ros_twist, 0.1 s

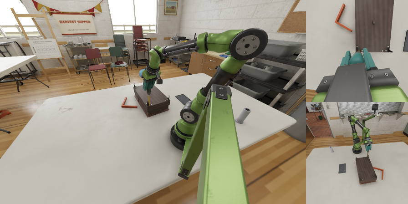R 282 -91 245, 33 -19 -92, -50 -87 0, 39. Camera 16 421 561, 33 -73 -60, -91 -41 0

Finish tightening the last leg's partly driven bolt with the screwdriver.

twist: {linear: {x: 0.009, y: -0.004, z: 0.009}, angular: {x: 0.00, y: -0.03, z: 0.11}}
gripper: {position: 0.029}
